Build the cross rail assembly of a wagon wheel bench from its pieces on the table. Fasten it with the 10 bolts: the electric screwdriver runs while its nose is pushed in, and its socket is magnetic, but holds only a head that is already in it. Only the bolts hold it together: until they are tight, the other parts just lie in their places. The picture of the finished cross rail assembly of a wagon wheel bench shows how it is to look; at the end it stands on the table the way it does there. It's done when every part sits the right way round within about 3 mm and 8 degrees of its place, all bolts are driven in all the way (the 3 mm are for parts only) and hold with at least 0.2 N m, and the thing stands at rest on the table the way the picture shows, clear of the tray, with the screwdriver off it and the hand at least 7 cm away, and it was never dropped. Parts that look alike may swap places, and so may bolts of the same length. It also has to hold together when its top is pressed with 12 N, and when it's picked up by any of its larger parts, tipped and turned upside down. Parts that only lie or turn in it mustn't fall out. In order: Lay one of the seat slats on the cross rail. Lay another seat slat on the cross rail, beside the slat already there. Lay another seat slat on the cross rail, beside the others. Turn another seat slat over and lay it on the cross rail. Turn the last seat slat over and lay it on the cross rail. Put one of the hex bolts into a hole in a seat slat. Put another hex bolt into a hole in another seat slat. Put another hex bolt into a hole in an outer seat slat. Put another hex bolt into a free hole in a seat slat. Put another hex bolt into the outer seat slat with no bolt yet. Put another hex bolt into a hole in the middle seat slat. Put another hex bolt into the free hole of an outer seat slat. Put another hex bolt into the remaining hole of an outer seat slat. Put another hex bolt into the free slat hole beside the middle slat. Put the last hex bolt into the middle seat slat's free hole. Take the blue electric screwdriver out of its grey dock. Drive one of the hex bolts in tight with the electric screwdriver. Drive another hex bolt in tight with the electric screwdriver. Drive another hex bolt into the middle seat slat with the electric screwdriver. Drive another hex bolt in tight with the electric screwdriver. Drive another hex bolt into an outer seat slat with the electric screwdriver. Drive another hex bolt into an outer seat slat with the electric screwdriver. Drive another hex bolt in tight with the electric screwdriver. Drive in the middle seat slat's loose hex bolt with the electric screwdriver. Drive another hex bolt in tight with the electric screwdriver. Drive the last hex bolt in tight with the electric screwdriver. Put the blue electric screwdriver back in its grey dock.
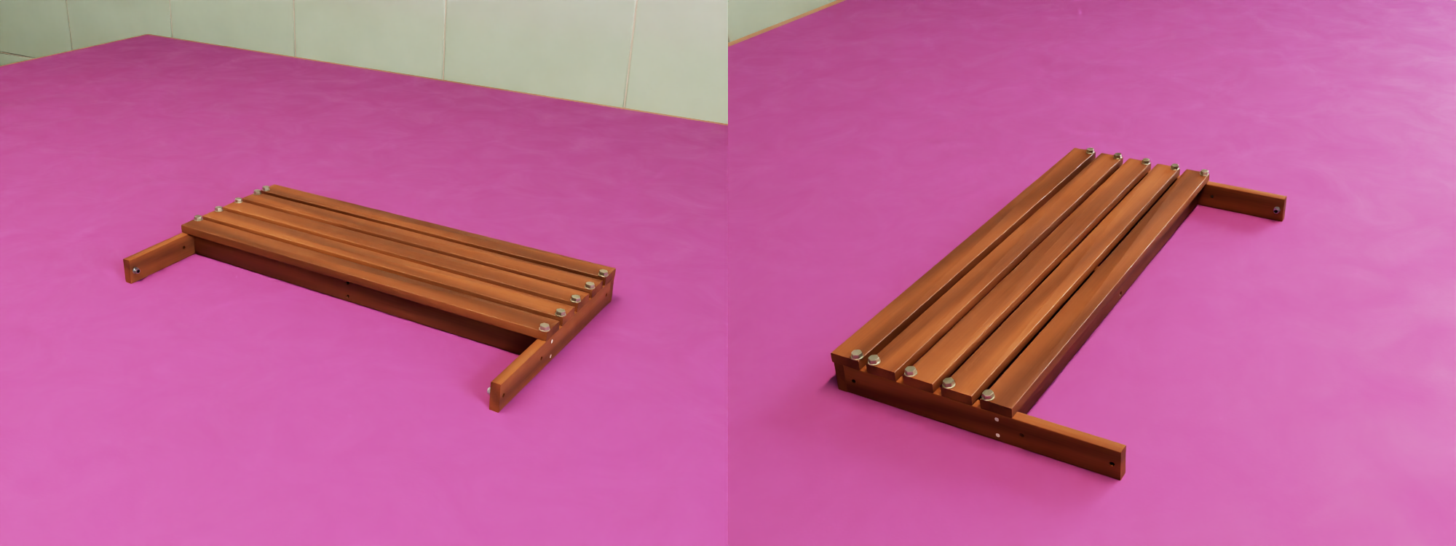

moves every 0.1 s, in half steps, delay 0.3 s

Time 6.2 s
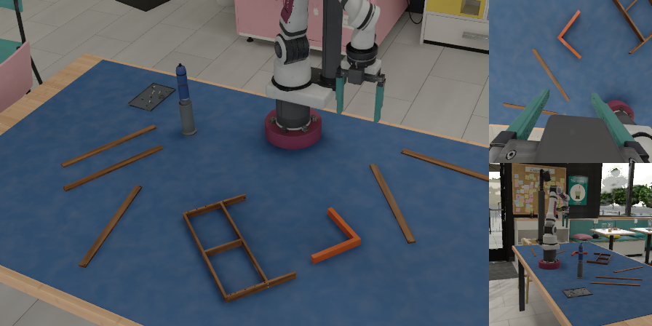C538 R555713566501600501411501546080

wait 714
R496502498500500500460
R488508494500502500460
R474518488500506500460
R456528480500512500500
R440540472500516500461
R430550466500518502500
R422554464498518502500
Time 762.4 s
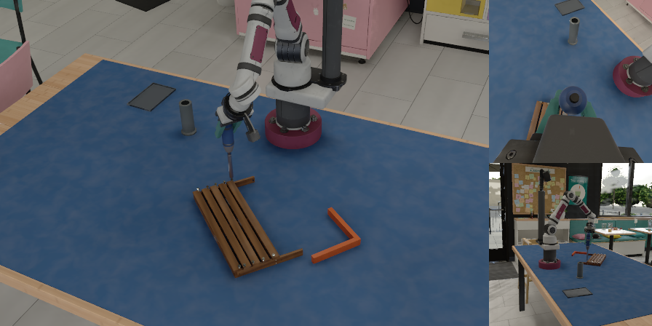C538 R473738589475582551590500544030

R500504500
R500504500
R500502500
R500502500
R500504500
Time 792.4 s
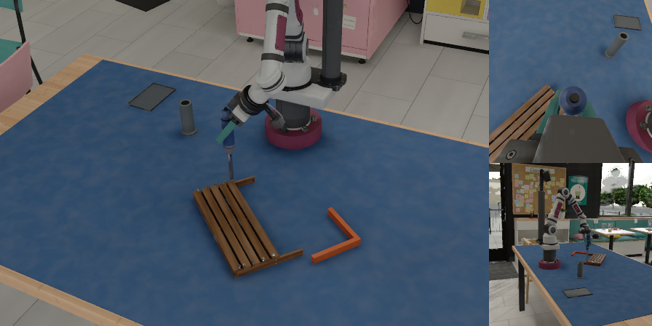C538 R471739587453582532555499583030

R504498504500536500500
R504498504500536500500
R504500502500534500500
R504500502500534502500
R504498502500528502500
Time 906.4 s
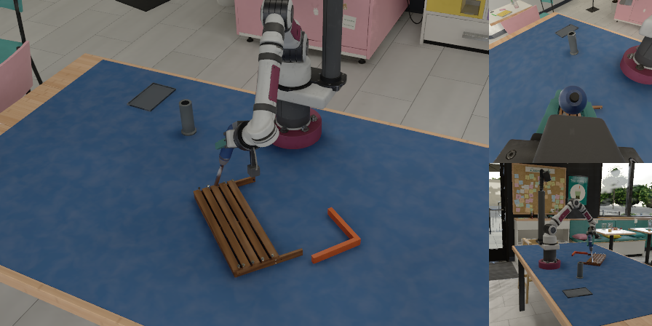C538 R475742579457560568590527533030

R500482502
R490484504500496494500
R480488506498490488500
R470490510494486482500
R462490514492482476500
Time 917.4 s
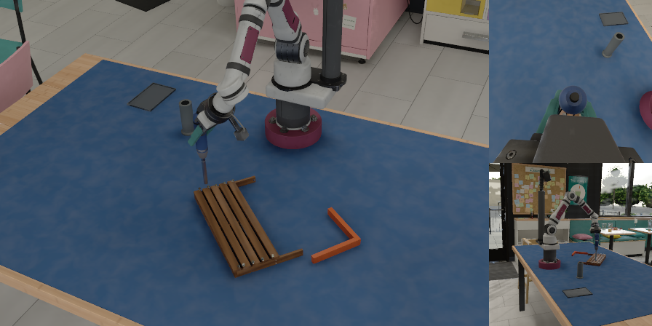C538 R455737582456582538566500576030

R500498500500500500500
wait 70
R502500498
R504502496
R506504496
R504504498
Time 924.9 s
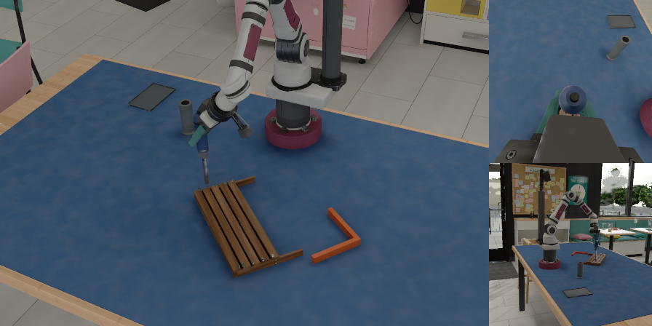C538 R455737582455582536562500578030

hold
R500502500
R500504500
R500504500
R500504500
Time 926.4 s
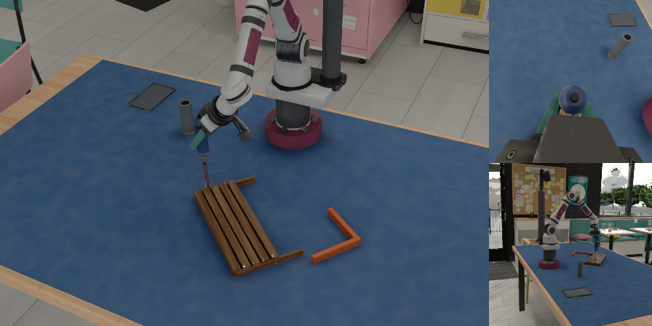C538 R455740581455582536562500578030

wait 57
R500500500
R500502500
R500506500
R500508500
hold
hold
R500504500
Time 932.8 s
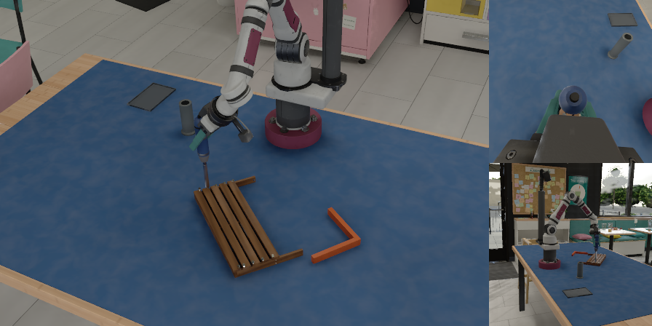C538 R455740581455582536562500578030

R500506500
hold
hold
hold
R500506500
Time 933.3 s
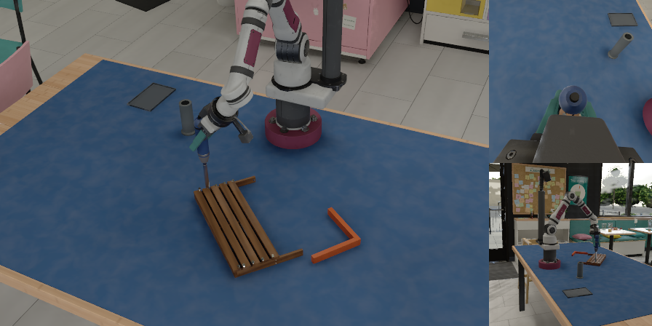C538 R455740581455582536562500578030

hold
hold
R500506500
hold
hold
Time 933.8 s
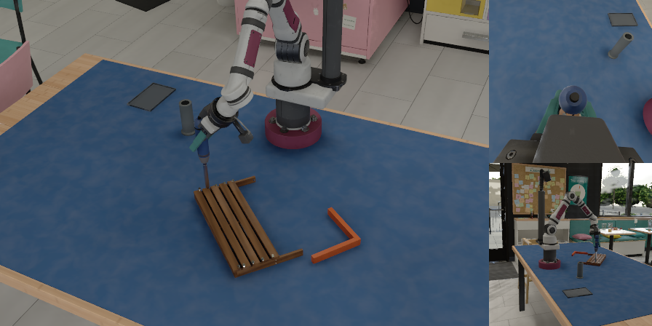C538 R455741581455582536562500578030

hold
R500506502
hold
R500506500
hold
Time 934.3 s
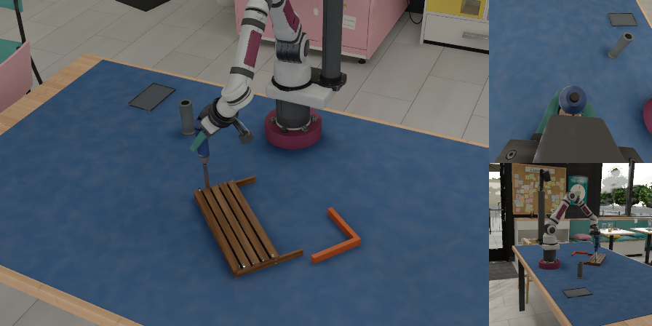C538 R456741581455582536562500578030

hold
hold
R500506500
hold
hold
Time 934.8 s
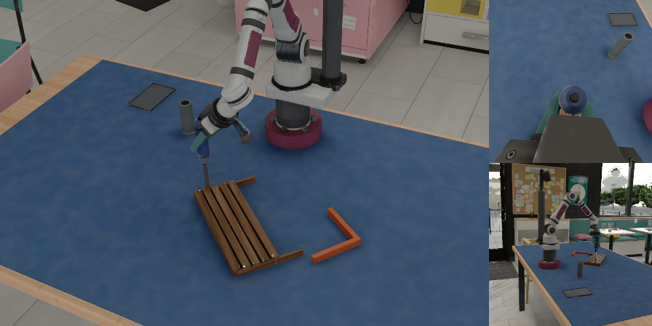C538 R456741581455582536562500578030

R500506502
hold
R500506500
hold
hold
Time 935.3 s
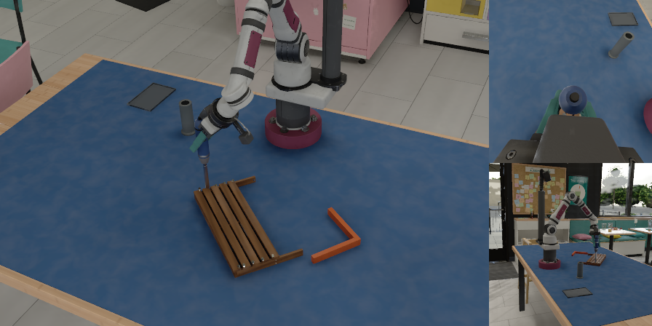C538 R456741581455582536562500578030

R500508500
hold
hold
hold
hold
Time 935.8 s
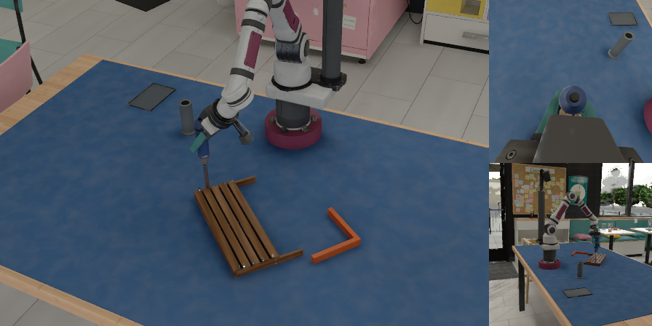C538 R456741581455582536562500578030

hold
hold
hold
hold
hold
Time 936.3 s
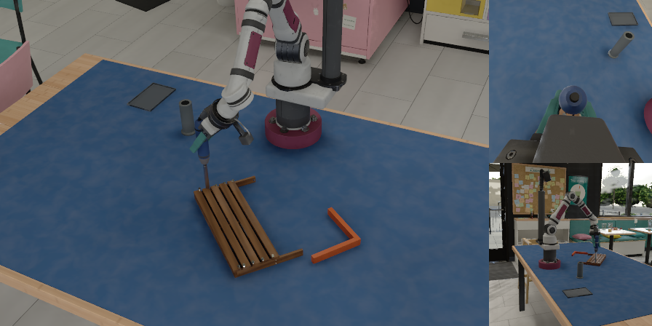C538 R456741581455582536562500578030

hold
hold
R500508500
hold
hold
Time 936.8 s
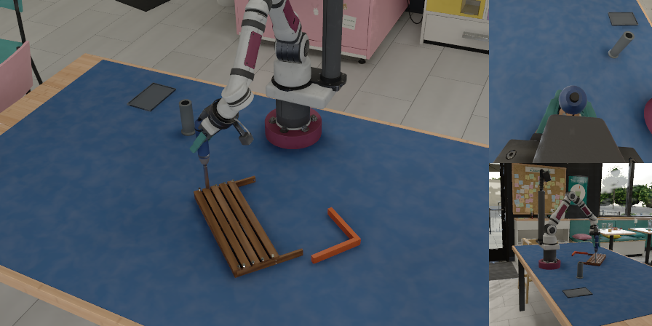C538 R456742581455582536562500578030

hold
hold
hold
hold
hold
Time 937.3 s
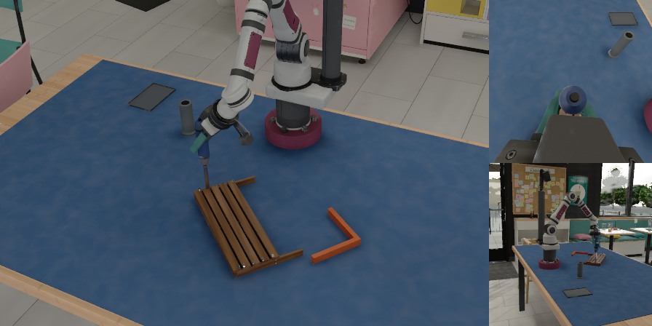C538 R456742581455582536562500579030

hold
hold
hold
hold
hold
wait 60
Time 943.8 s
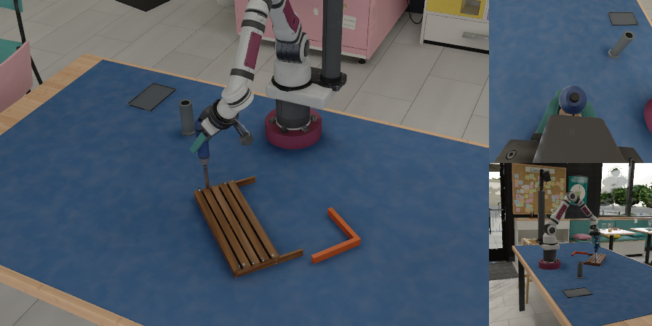C538 R456742581455582536563500578030

R500502500
R500496500
R510494496500500508500
R530496492504500524500
R544498488506500534500
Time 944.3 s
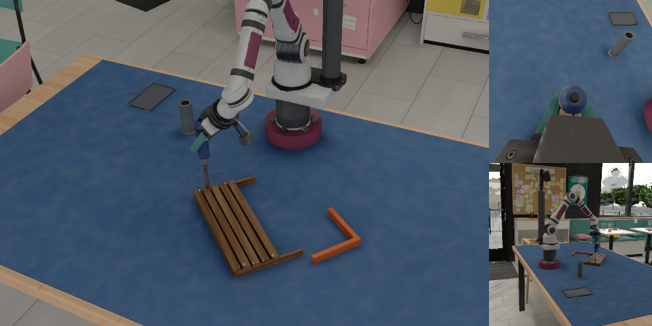C538 R456741581455582536562500578030

R548502488508500534500
R548506488508500532500
R546508488508500534500
R542508490506500530500
R530506492504500522500
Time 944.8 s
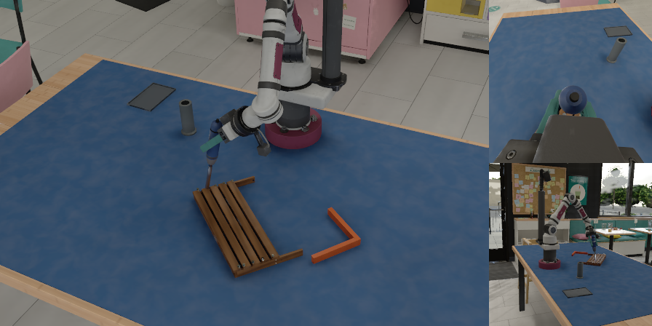C538 R466741579433561541560514579030

R518498496502500512500
R506486500502500506500
R498482500500498498500
R488486502500496492500
R476488504500492486500
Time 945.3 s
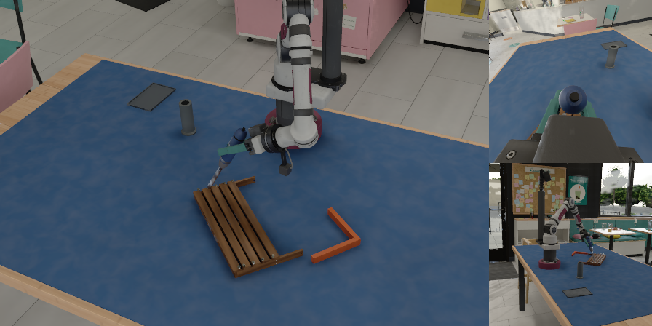C538 R473742577423547542557521580030

R464488504500486480500
R456490504498482474500
R452490504498482470500
R448490504498480468500
R446494504498480468500
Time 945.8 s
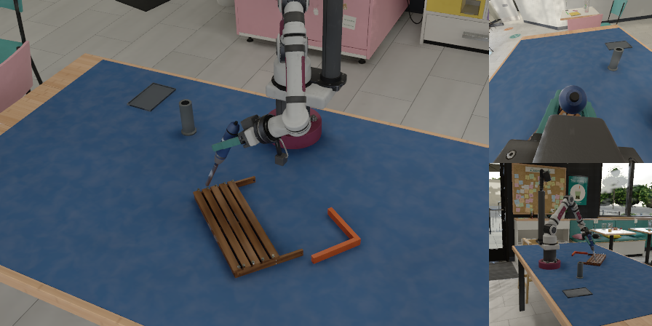C538 R467738578426557536552515584030

R448496500498480470500
R452496498498482474500
R462496498498486480500
R474498498498490486500
R488500500498494492500
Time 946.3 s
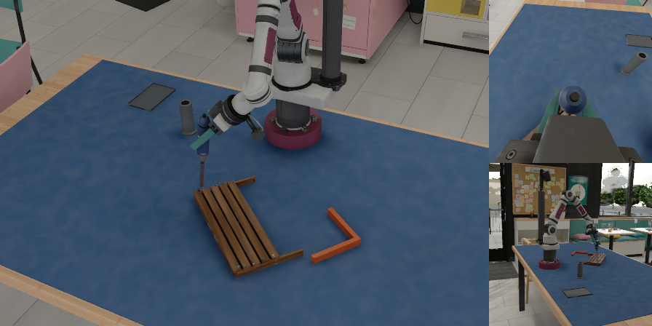C538 R453737579441577523540502592030

R496498500
hold
hold
hold
hold
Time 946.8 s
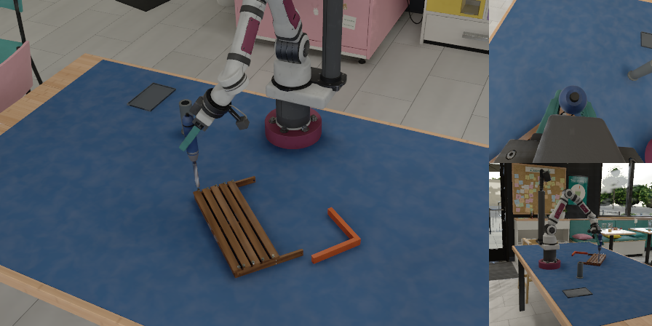C538 R448737578447583519534500594030

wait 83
R500500500500502500500
R500498502500512500500
R500498504502524502500
R502498504502528502500
R502500504500528500500
R502500504500528500500
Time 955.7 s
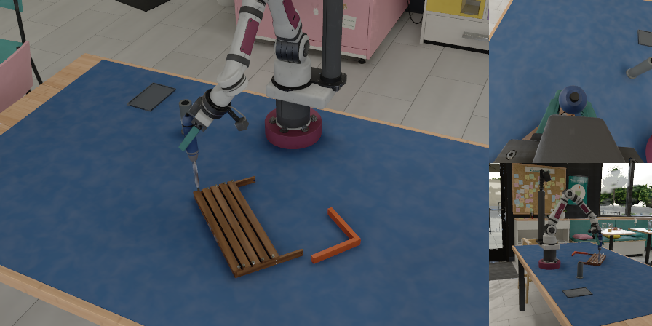C538 R448737579449582524542500591030

R502498504500530502500
R502498504500528502500
R502500502500526500500
R502500502500516500500
hold
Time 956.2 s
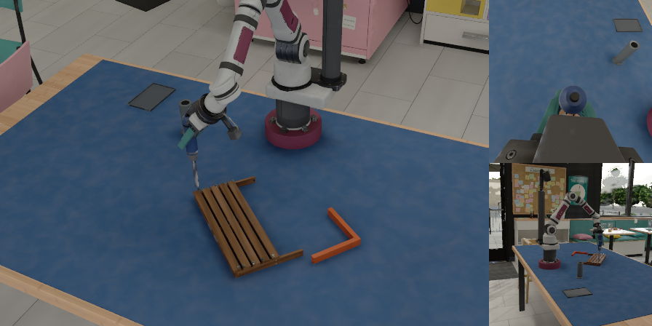C538 R449737580457582538566500575030

hold
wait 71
R502500498
R504502494
R506504494
hold
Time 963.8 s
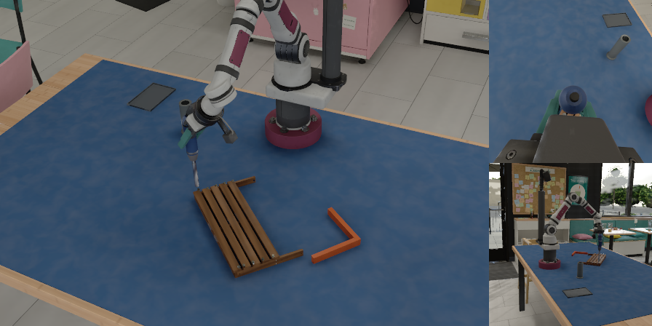C538 R449737580459582540570500572030

R500502498
R500502500
R500504500
hold
R500502500
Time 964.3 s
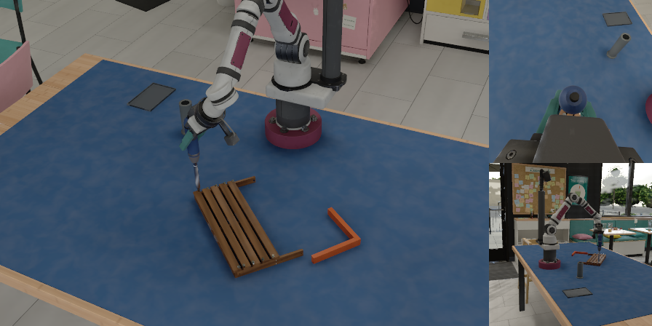C538 R450738579459582540570500572030

R500504500
hold
R502500500
hold
R502500500
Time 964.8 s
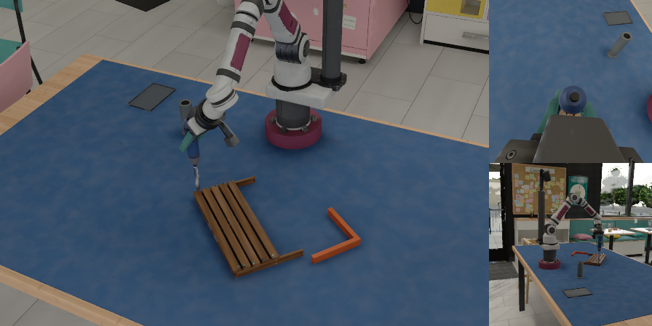C538 R450740579459582540570500572030

hold
hold
hold
hold
hold
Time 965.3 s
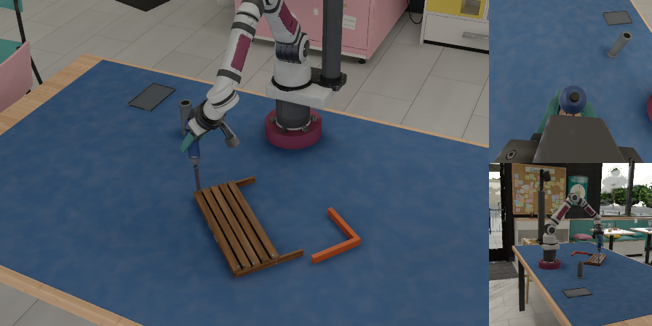C538 R450740579459582540570500572030

hold
hold
hold
hold
hold
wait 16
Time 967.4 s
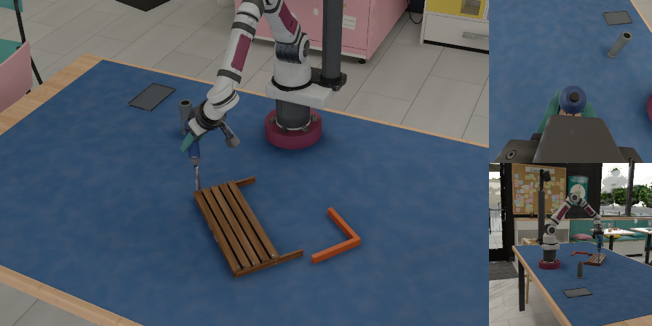C538 R450740579459582540570500572030

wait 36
R500502500
R500504500
hold
R500506500
hold
hold
hold
R500506500
hold
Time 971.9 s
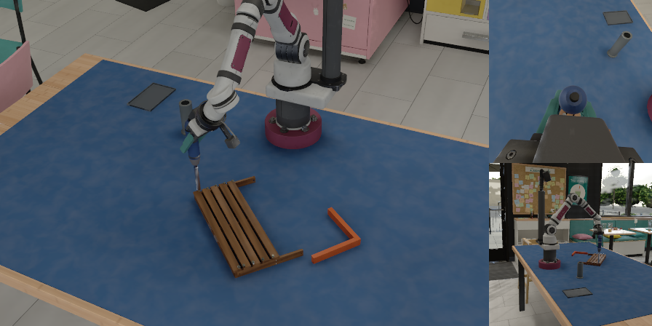C538 R450740579459582540570500572030

hold
hold
hold
R500506502
hold
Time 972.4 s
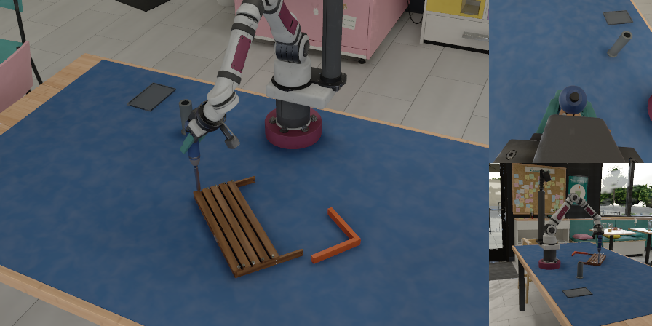C538 R450740579459582540570500572030

hold
hold
R500506500
hold
hold
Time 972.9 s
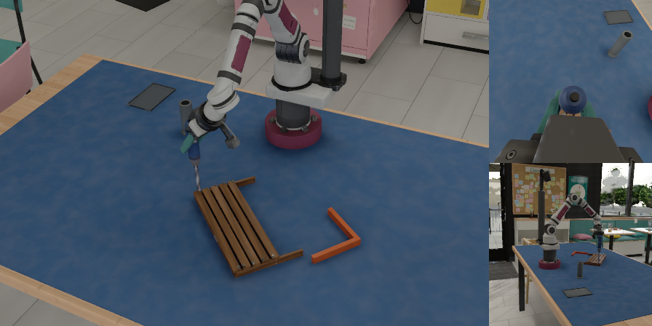C538 R450740579459582540570500572030

hold
hold
hold
hold
hold
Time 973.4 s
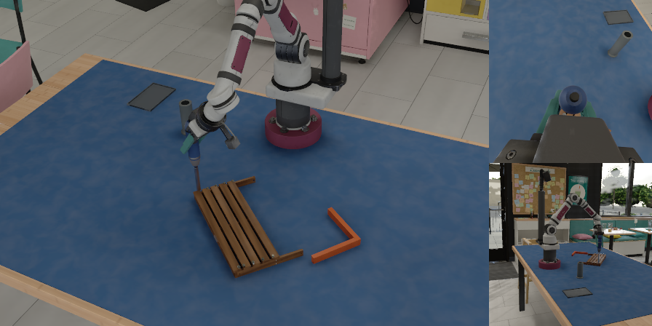C538 R450741579459582540570500572030

hold
hold
hold
hold
hold
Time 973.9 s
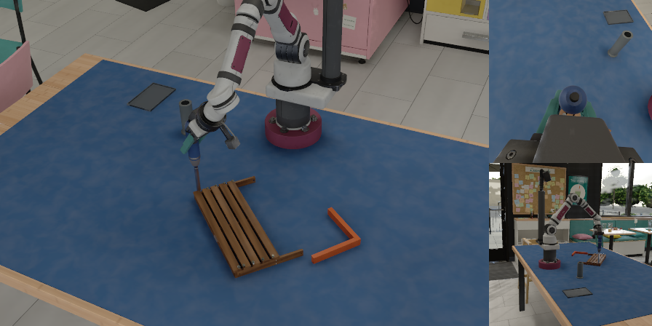C538 R450741579459582540570500572030

hold
hold
hold
hold
hold
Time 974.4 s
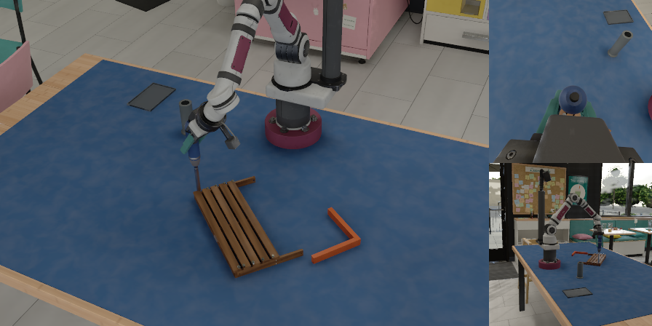C538 R450741579459582540570500572030

hold
hold
hold
hold
hold
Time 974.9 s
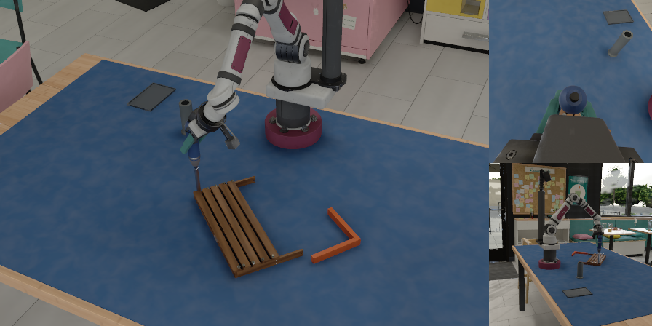C538 R450741579459582540570500572030

hold
hold
hold
hold
hold
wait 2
